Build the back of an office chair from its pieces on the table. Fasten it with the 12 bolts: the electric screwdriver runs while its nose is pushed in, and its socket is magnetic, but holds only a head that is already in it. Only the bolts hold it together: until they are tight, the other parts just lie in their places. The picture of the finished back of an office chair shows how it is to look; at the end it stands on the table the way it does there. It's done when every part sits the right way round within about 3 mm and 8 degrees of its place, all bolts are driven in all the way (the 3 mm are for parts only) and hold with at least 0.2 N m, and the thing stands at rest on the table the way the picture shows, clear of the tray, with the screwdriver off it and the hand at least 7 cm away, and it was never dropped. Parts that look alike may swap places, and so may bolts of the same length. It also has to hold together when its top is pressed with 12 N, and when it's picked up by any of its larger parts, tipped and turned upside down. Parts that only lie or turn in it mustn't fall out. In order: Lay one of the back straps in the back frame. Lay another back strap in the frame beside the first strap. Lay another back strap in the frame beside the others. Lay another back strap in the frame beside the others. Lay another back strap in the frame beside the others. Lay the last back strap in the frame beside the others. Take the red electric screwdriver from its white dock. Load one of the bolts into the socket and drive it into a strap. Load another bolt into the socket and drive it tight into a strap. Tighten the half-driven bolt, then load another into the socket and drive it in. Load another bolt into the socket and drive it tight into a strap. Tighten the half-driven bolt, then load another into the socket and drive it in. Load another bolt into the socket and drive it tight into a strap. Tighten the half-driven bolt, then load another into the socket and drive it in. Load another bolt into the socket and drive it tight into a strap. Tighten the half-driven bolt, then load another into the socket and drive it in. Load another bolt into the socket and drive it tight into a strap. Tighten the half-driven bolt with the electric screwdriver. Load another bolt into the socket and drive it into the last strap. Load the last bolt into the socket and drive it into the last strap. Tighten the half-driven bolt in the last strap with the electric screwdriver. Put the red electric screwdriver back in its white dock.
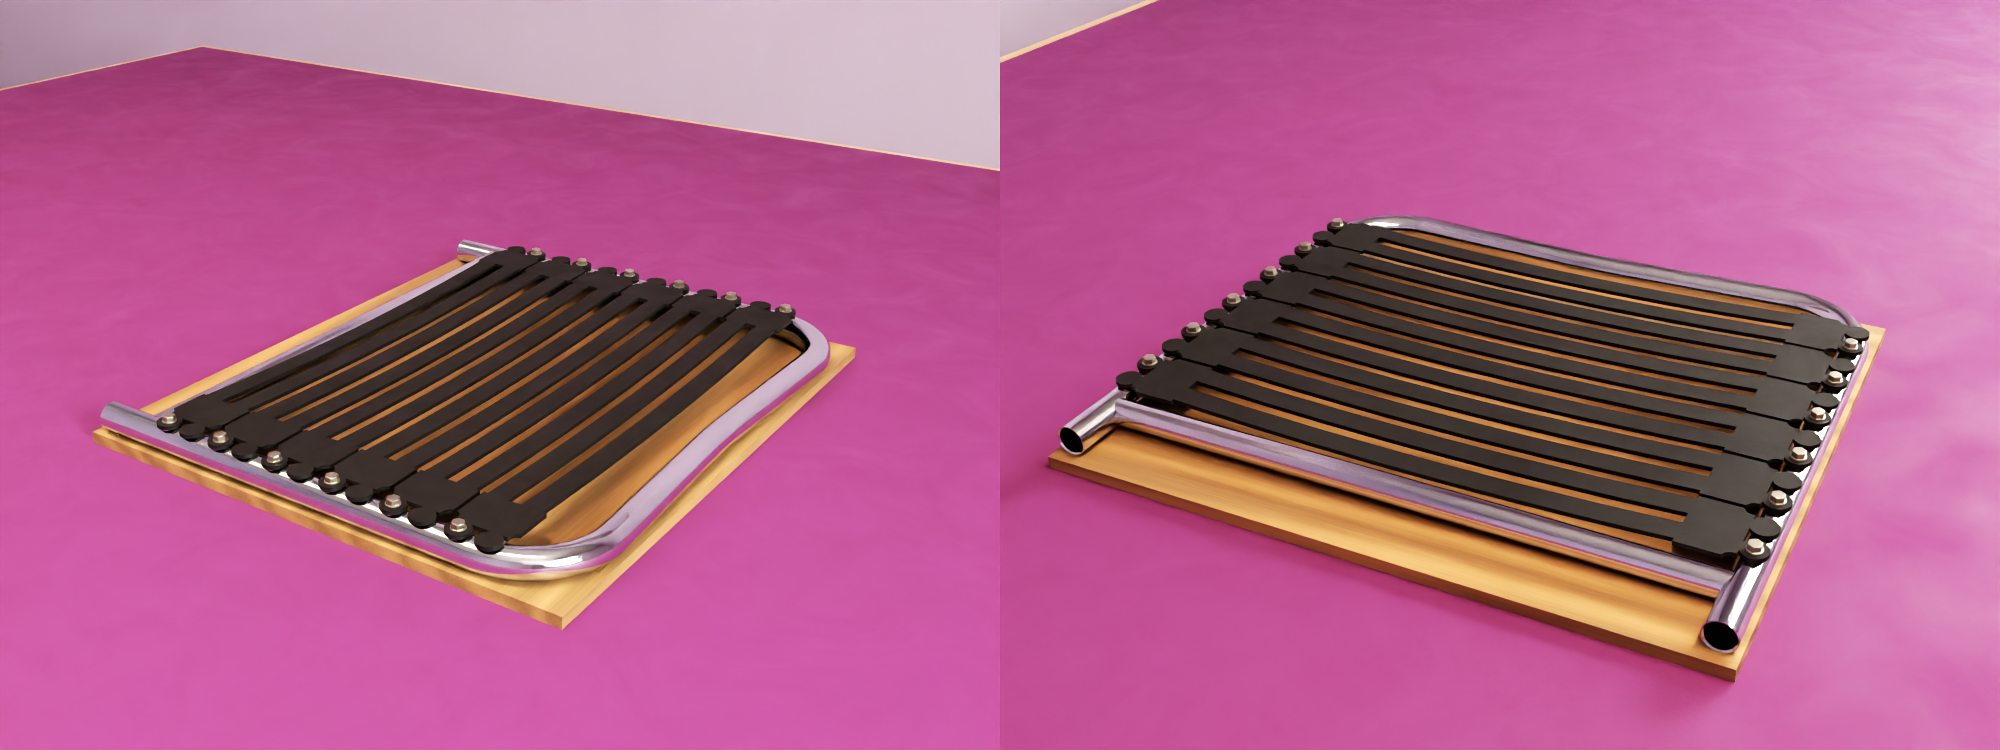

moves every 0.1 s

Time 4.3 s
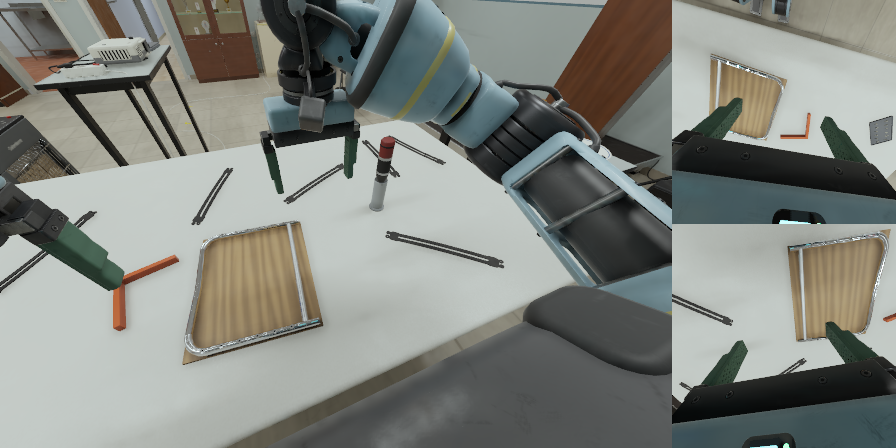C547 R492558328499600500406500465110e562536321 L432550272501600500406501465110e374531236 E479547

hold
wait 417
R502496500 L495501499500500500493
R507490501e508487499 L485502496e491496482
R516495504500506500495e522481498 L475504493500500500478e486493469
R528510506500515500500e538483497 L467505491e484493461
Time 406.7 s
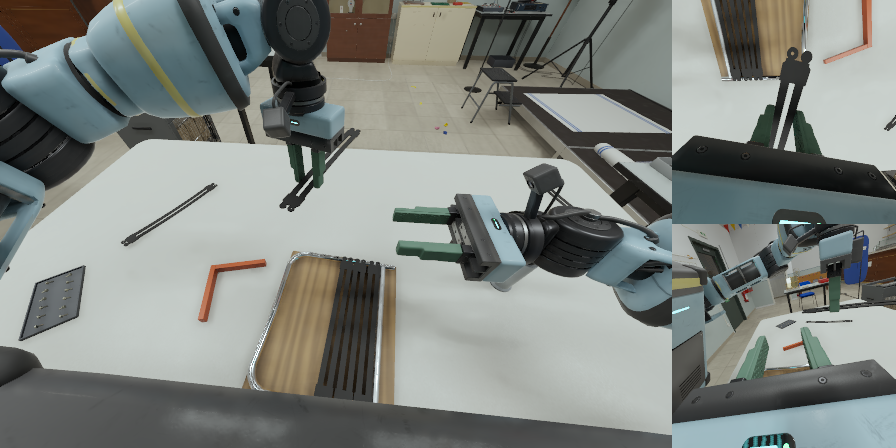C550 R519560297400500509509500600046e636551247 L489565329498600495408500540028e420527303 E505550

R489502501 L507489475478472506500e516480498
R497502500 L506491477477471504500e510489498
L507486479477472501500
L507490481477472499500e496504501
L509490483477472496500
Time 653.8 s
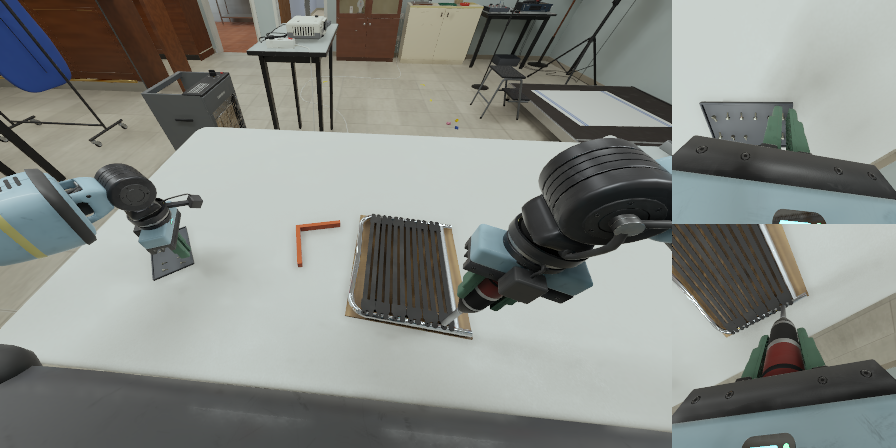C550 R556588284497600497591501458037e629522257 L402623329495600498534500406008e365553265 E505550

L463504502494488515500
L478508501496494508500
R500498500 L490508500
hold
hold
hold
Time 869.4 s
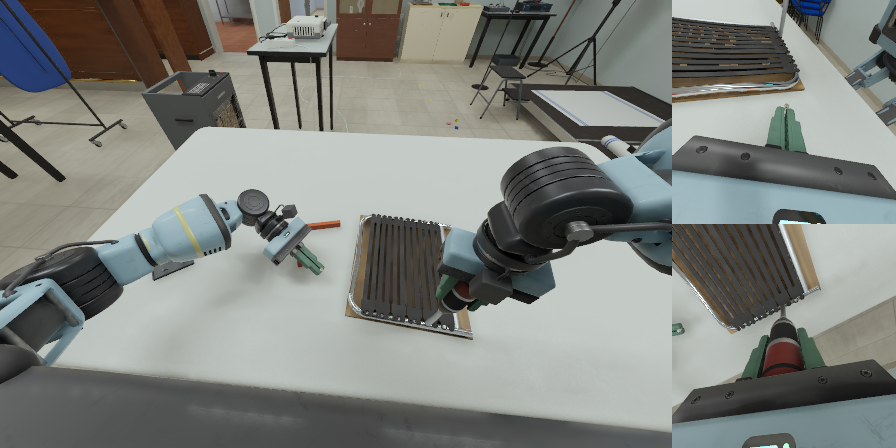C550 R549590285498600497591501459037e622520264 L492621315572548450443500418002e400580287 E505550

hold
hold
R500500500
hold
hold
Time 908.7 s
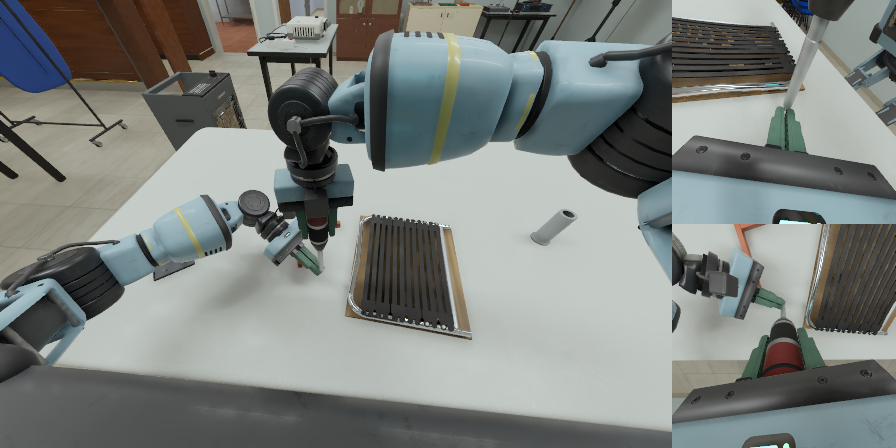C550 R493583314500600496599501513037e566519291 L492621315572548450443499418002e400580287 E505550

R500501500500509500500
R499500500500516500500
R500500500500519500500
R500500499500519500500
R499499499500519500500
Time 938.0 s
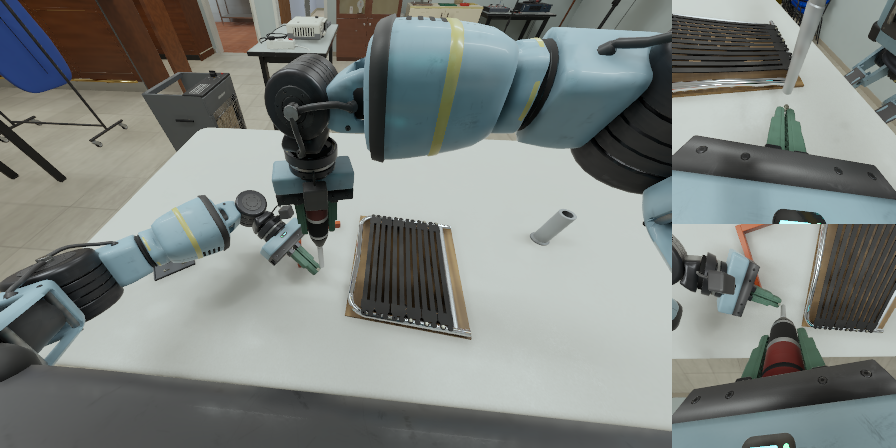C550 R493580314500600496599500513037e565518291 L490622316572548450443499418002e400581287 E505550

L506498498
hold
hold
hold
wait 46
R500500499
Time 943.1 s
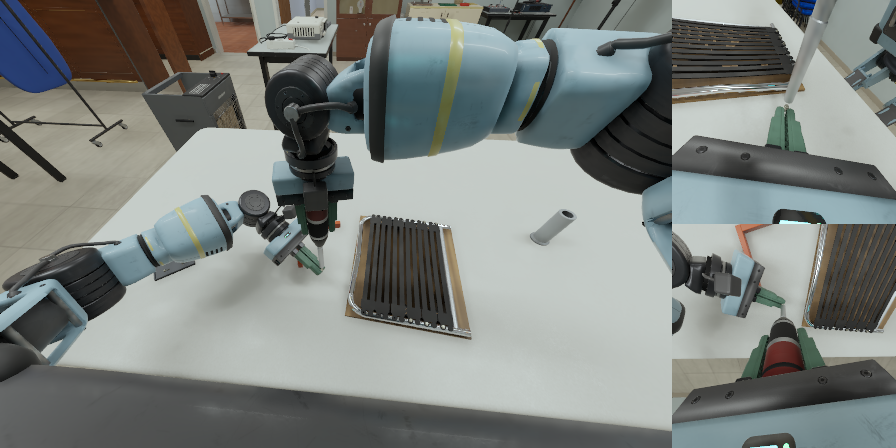C550 R493580314500600496599500513037e565518291 L492622315572548450443500418002e400581288 E505550

R500504499
R500508500
R500508500 L500499500
R499505500500502500500
R499501500500508500500
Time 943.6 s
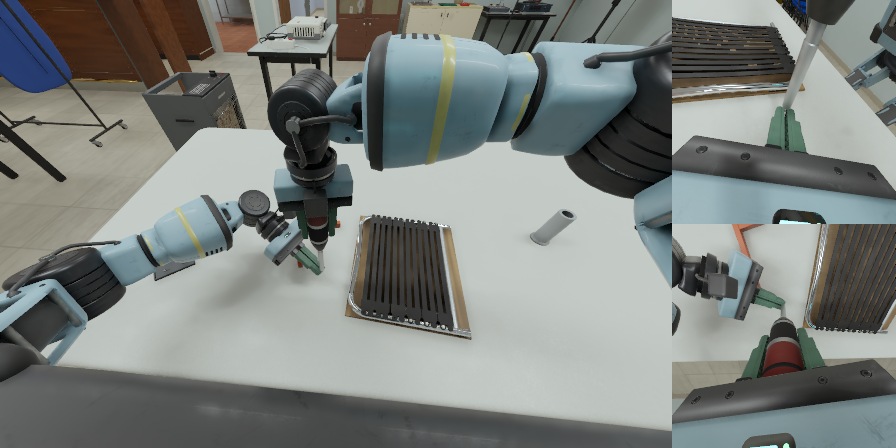C550 R493583314500600496599500510037e565520292 L492622315572548450444500417002e400581288 E505550

R500500500500515500500
R500500500501519500500e500494498
R500500500501519500500
R499500500500519500500
R499499500500519500500
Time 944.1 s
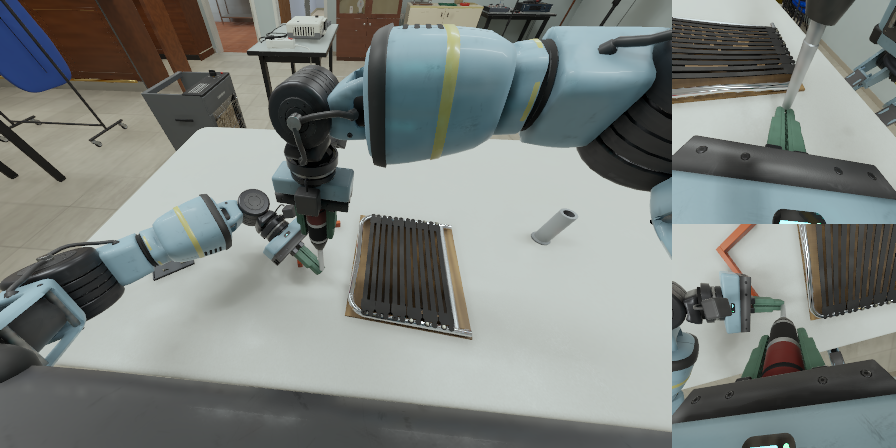C550 R492582314499600496597500476037e565517291 L492621315572548450444500417002e400581288 E505550

R499501500500519500500
R499501500500519500500
R499500500500519500500 L500499500
R500500500500518500500
R500500500501518500500
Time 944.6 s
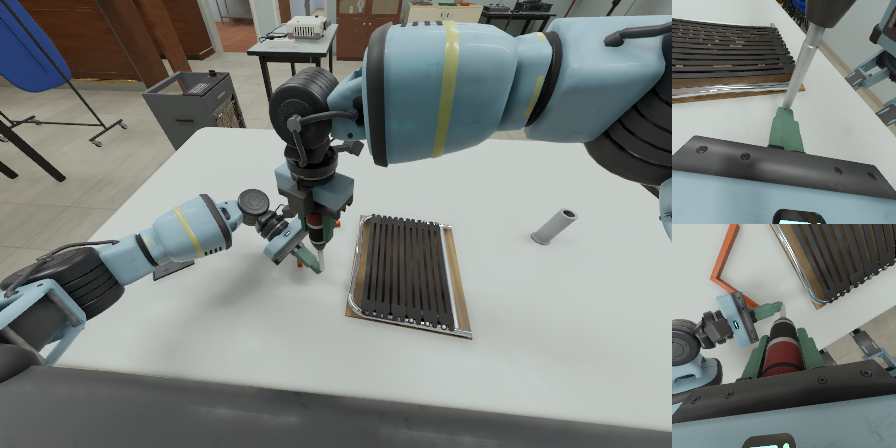C550 R492583314498600496583499444037e565515290 L492621315572548450443500418000e400581287 E505550

R500499500501519501500
R499499500500519501500
R499499501500518501500
R499500501500518500500
R499500500501517500500
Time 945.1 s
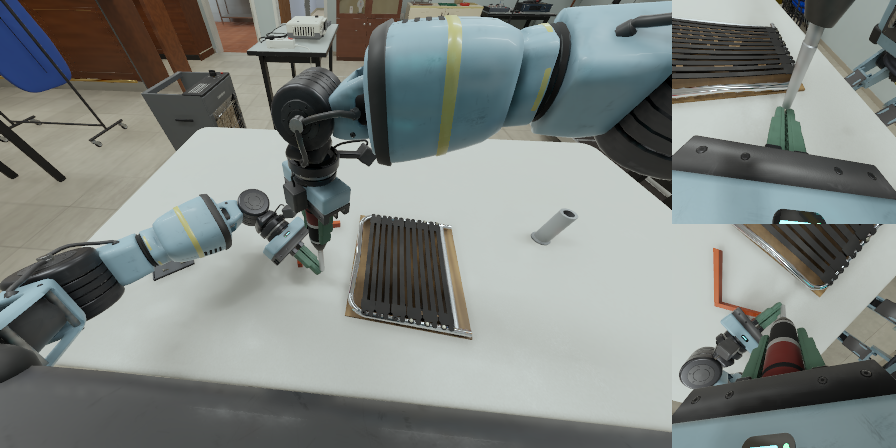C550 R492583314497600497558499419037e565513289 L492621315572548450443500417001e400581287 E505550

R500499500501510501500
R500499500500503501500
Re499497499
hold
hold
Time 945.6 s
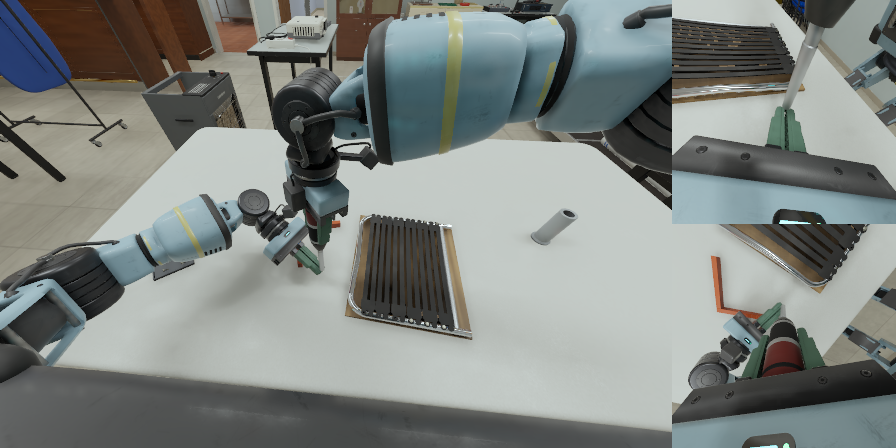C550 R492583314496600497553500415037e565512289 L492621315572548450443500418002e400581287 E505550

hold
hold
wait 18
R500499500500495500500
R500499500500487500500
R500499500500482500500
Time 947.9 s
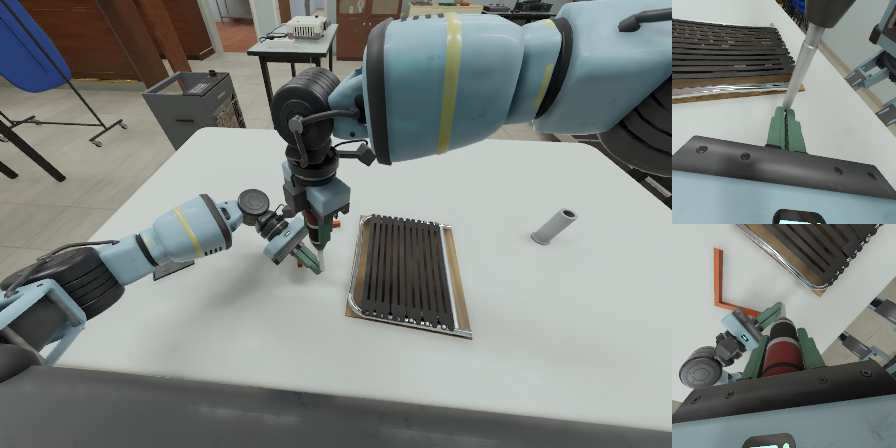C550 R492582314497600497564500423037e564512289 L492621315572548450443500418002e400581287 E505550

R500500500500481501500
R501500499500481501500
R500499499501481500500
R500499499500481500500
R500499500500481500500
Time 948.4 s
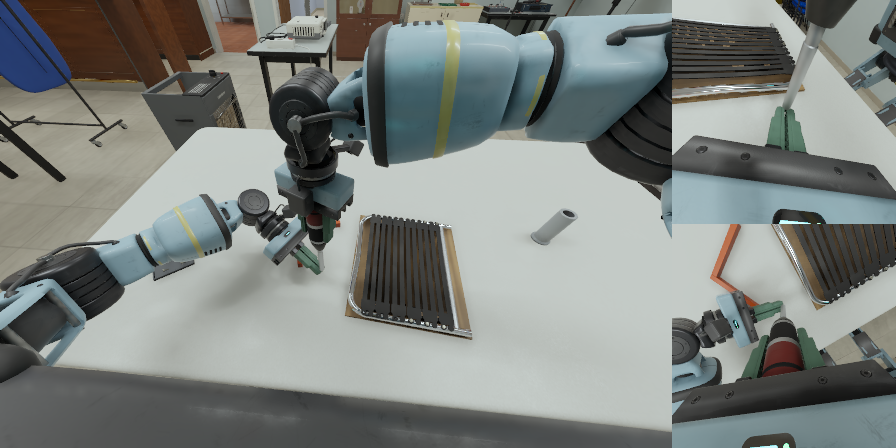C550 R492583314498600496587500450037e565515290 L492621315572548450443500418002e400581288 E505550

R501500500500482501500
R501499500500482500500
R501499499500482500500
R500499500500481500500
R500499500500481500500
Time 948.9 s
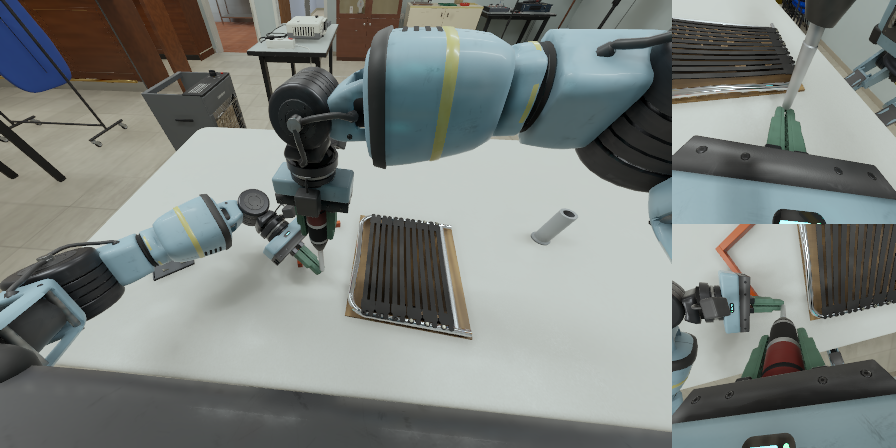C550 R492583314499600496599500483037e565517291 L492621315572548450443500418002e400581287 E505550

R500499500500481500500
R500499500500481501500
R500499500500482501500
R500499500501493500500
R500499500501508500500
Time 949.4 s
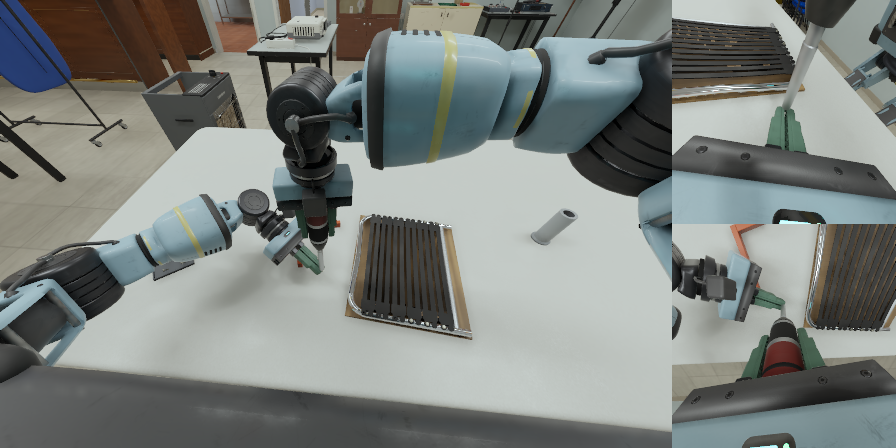C550 R492582314500600496600500507037e565519291 L492621315572548450444500417002e400581287 E505550

R500499500500517500500
R500499500500519500500e500494498
R499499500500519500500
R499499500500519500500
R500499500500519500500
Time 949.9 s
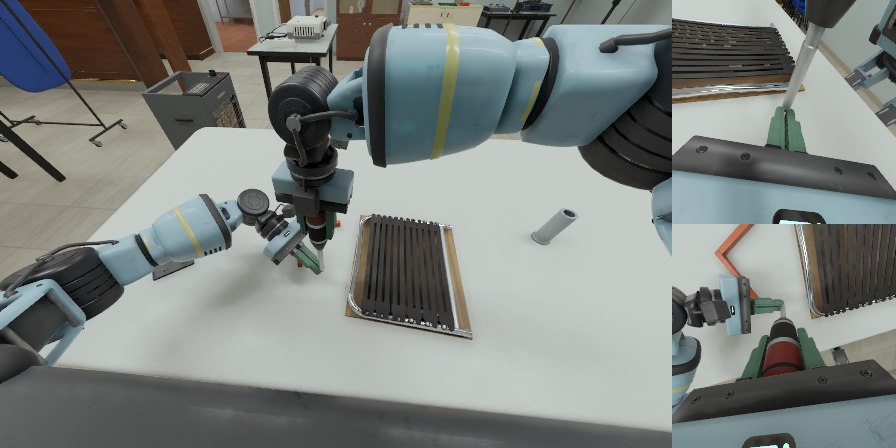C550 R492582314499600496596500472037e565516291 L492620315572548450443500417002e400581287 E505550

R500499500500518500500
R500499500500519500500
R499499500500519500500
R499499500500518500500
R500499500501518500500
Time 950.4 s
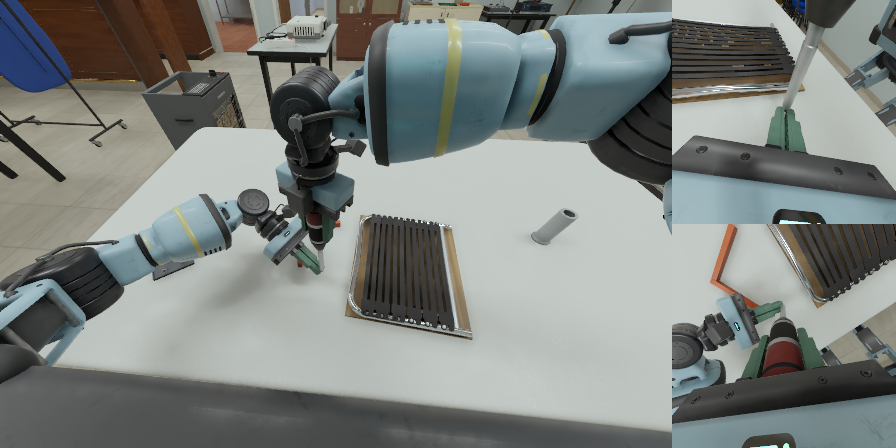C550 R492582314498600496580500440037e565515290 L492620315572548450443500418002e400581287 E505550

R500499500501519500500
R500499500500519500500
R500499500500518500500
R500499500500518500500
R500499500500513500500
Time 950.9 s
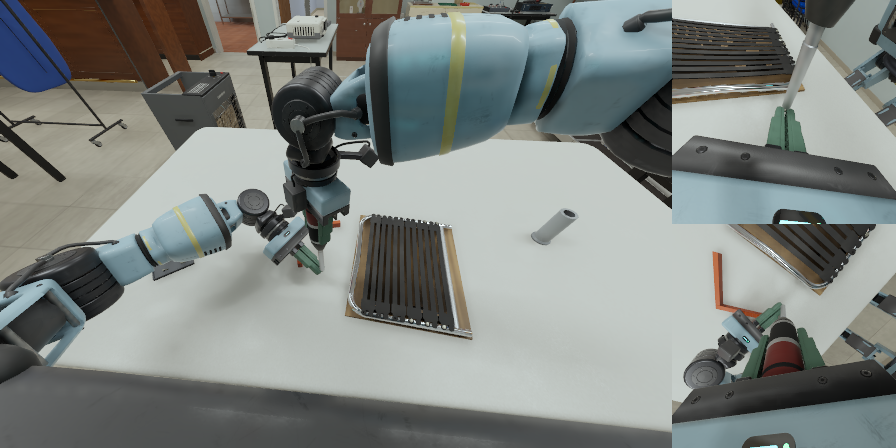C550 R492582314496600498555500417037e565512289 L492620315572548450443500417002e400581287 E505550

hold
R500499500500501500500
hold
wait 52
L500501500500500500514
L500501500500500500507
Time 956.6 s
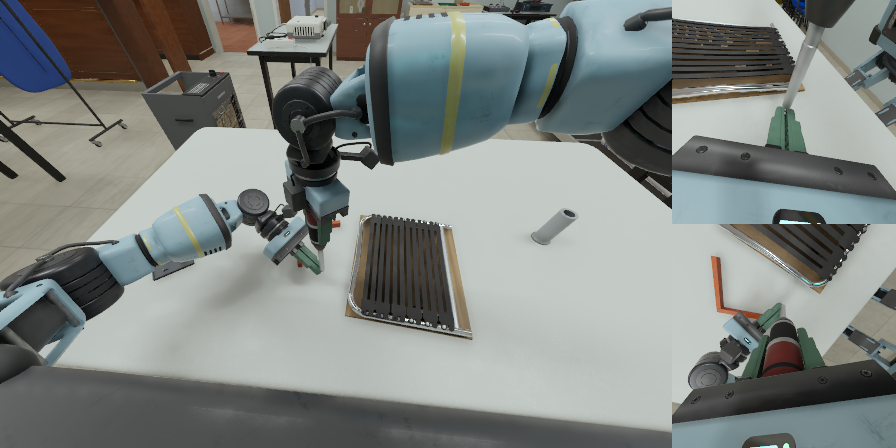C550 R492582314496600498554500416037e565512289 L492620315572548450443500417006e400581287 E505550

L500500500
R500499500
R500496500
R500491500
R503488502 L494500501
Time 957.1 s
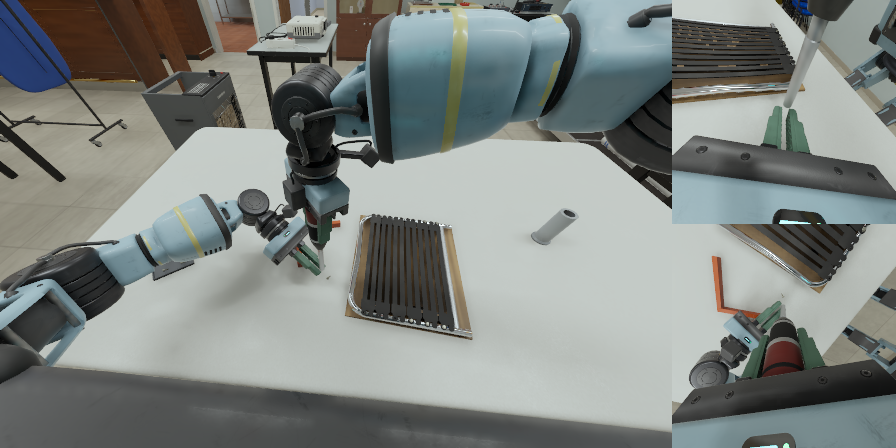C550 R492581314496600497554500416037e565511289 L492620315572548450443500418008e400581287 E505550

R511490508 L483499503
R522494516500498500500 L469499505
R533499523500495500500e523502499 L458499508e482491492
R540502527500492500500 L451500510500501501500
R542503529500490500500 L448499509501502501500
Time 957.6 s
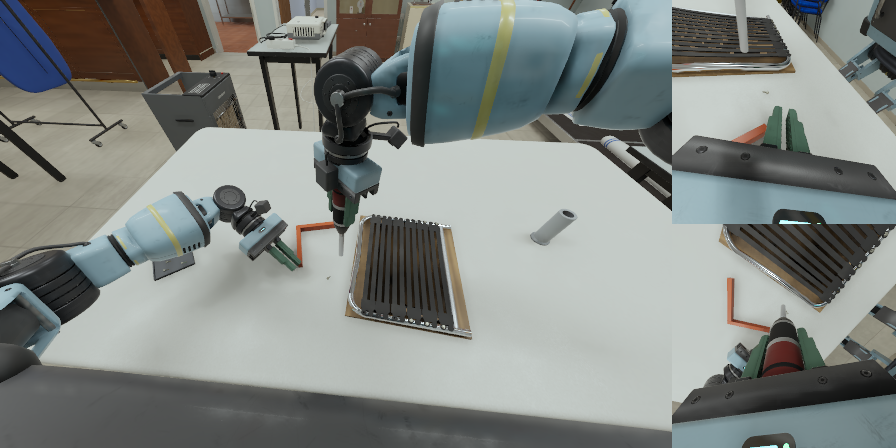C550 R505580324496600498559500420037e575513288 L474621319572548450443500418008e392578284 E505550

R543505529500488500500 L446500507504509504500
R543503529501487500500 L444502507510523510500
R543503529501487500500 L446503507515535515500e512475521
R543503529500487500500 L449504507520540515500
R543503529500487499500 L451503509523541513500
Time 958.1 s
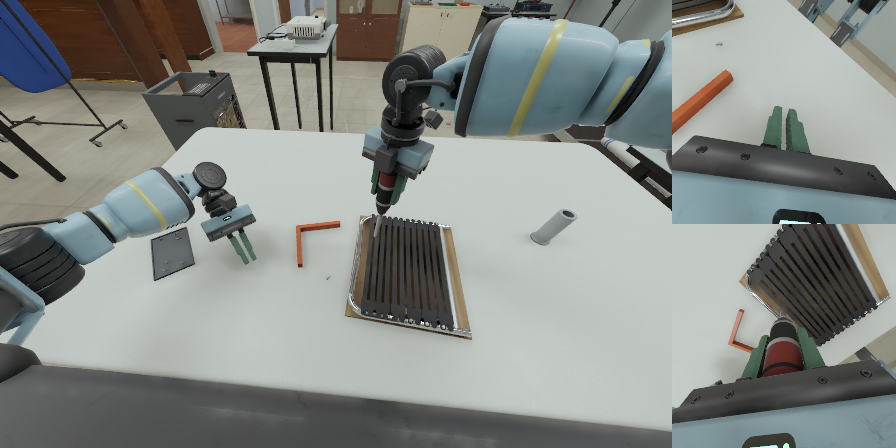C550 R529582339497600497577500436037e586519288 L445622323537570439413502450008e391568288 E505550

R542503529501487499500 L453504510525543510500
R542502529501487500500 L456503512526543506500
R543503529500488500500 L460502513526542501500e475483486
R539503527500491500500 L462502514526541497500
R532505522501493500500 L463501514525542493500
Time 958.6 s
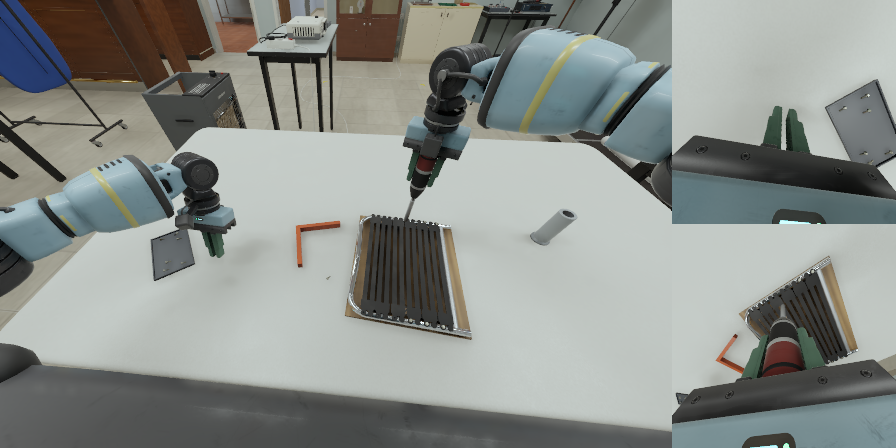C550 R552585355498600496589500454037e589526288 L422623329493595471404501526008e381560283 E505550

R522506515501495500500 L465500513523541489500
R511507508 L466499512521540486500
R503506503 L467499511518538484500
R500504501 L466500511514534484500
L467501510510529485500
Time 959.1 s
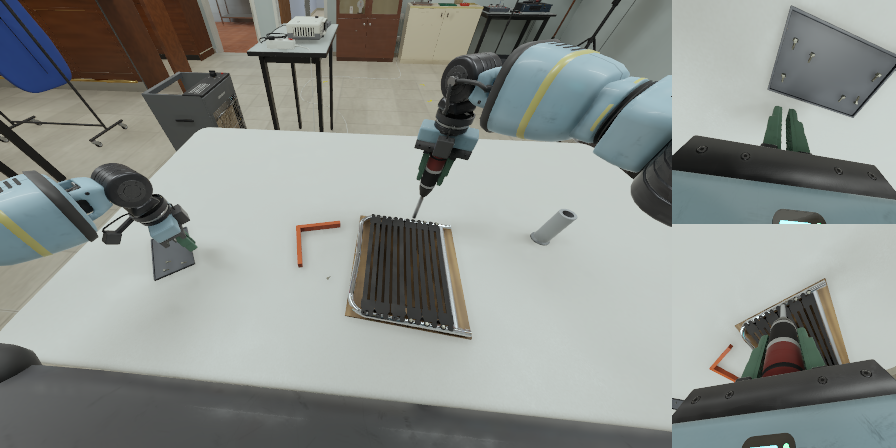C550 R558588359498600497591501458037e589529289 L404623336512599507445501584008e365556264 E505550

L476505506506520489500e493496488
L485508503504511494500
L493506501
hold
L500500500500500500500
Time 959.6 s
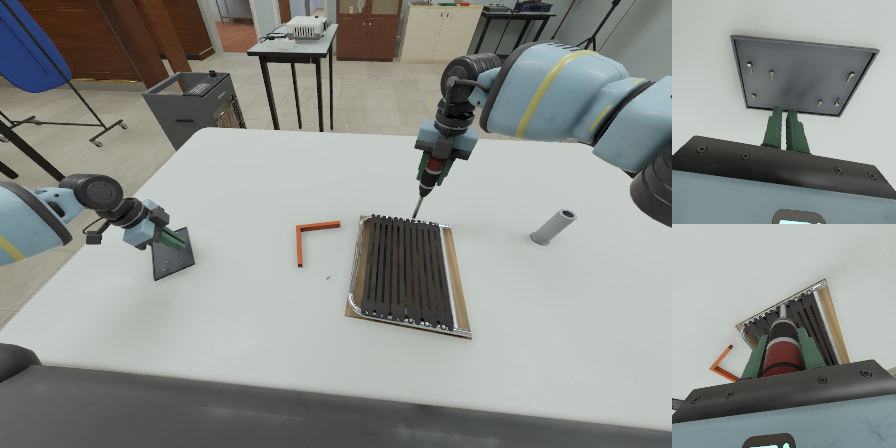C550 R558589359498600497591501458037e588529289 L396626338525596510463500593008e363555260 E505550

hold
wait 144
R500499499
R500499498
R500499498
R500500499
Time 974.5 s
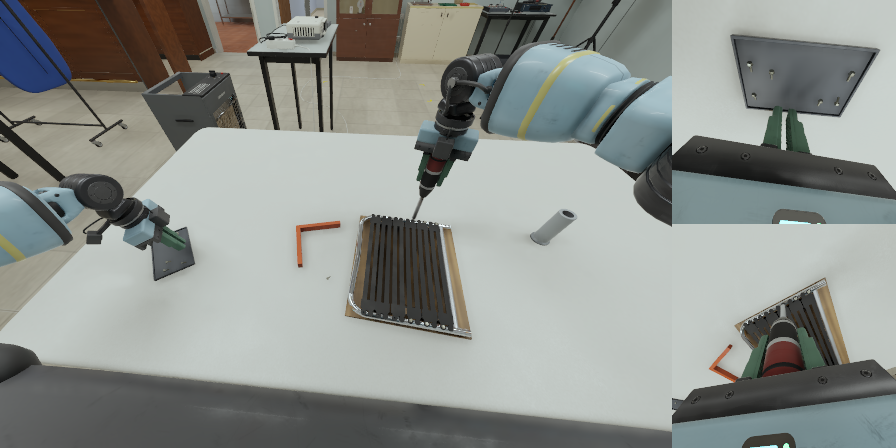C550 R558589359498600497591501458037e589529289 L396626338524597509463500593008e363555261 E505550

R500501500
R501501500
R500500500
R500500500
R500500500
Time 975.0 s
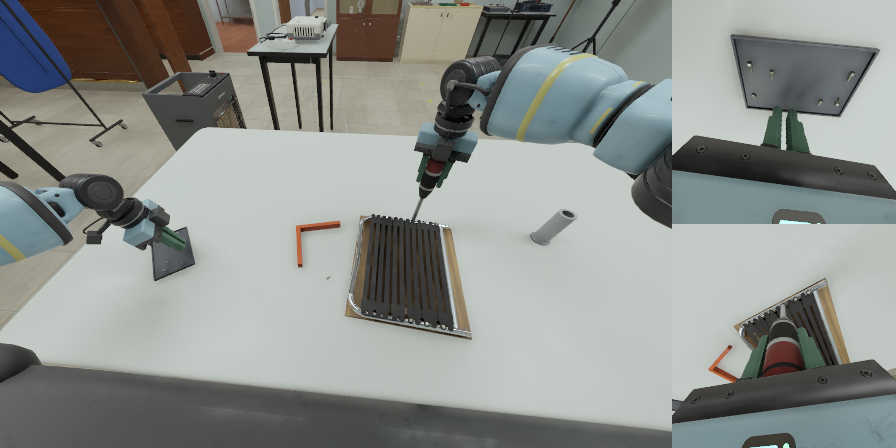C550 R558590359498600497591501458037e589530289 L396626338524597509463500593008e363555261 E505550

R500500500
hold
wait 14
R500500500
R500501500
R500502499
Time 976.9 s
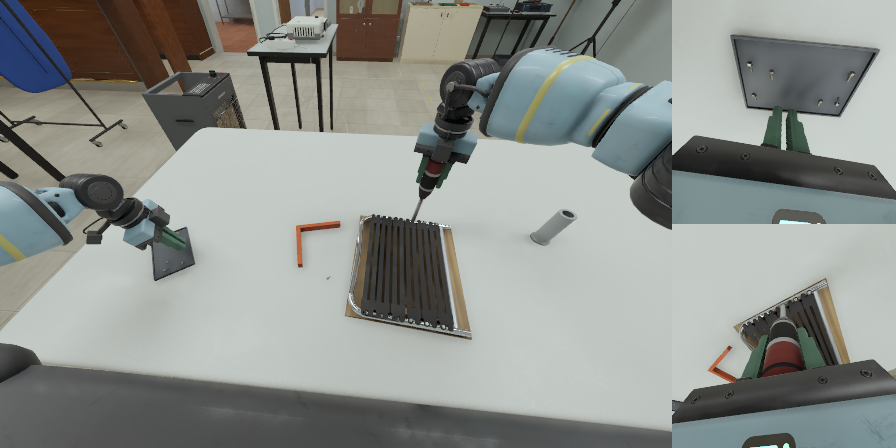C550 R558591359498600497591501458037e589530289 L396626338524597509463500593008e363555261 E505550

R499502499
R500502500
R500501500
R500501500
hold
R500502500
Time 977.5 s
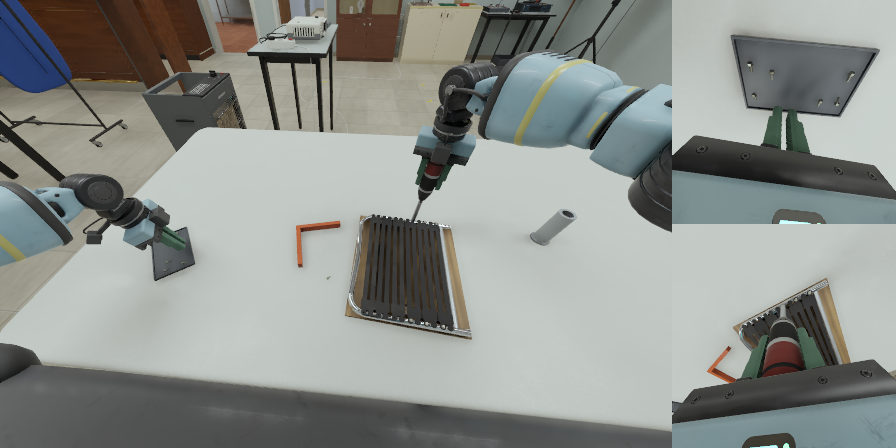C550 R558592359498600497591500458037e589531289 L396626338524596510463500593008e363555261 E505550

hold
hold
hold
hold
hold
hold
hold
R500501500
R500499500
R500498500
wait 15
R500498500
R500496500
